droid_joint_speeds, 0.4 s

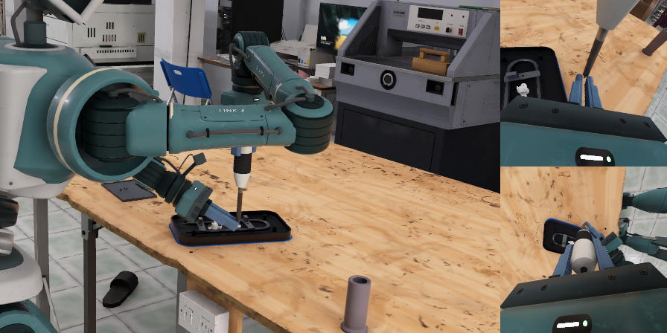R joints 92 35 -73 106 -84 106 -24, 423 -122 232, 0 1 -100, -99 -11 0, 37. L joints 56 24 -93 114 -1 -47 -113, 416 -109 61, 58 -69 -44, -77 -64 0, 7. Torso joints 325. Base. Camera -485 -1133 592, 65 71 -28, 75 -66 6

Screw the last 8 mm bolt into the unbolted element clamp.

[0.17, 0.00, -0.08, -0.05, 0.14, -0.01, -0.01, 1.00, 0.01, 0.00, 0.00, 0.01, 0.01, -0.01, 0.00, 0.92, -0.004, 0.000, 0.000, 0.000]
